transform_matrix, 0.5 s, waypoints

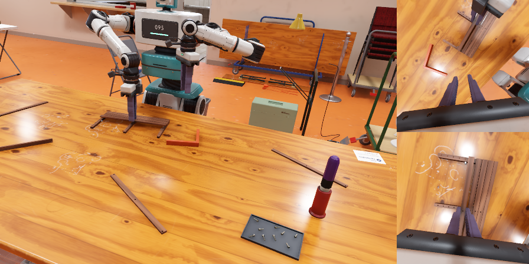R 481 42 36, 0 0 -100, -98 -19 0, 15. L 375 250 178, 0 -1 -100, -65 -76 0, 30. Base. Camera 1507 706 570, -85 -29 -44, -35 93 7
right matrix: 0.191 -0.982 0.000 0.481 -0.982 -0.191 0.000 0.042 0.000 0.000 -1.000 0.036; gripper: 0.015
left matrix: 0.764 -0.645 0.001 0.375 -0.645 -0.764 -0.007 0.250 0.005 0.004 -1.000 0.178; gripper: 0.030
base: 0.000 0.000 0.000

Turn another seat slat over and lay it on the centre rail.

right matrix: 0.191 -0.982 0.000 0.476 -0.982 -0.191 -0.001 0.040 0.001 0.000 -1.000 0.028; gripper: 0.030
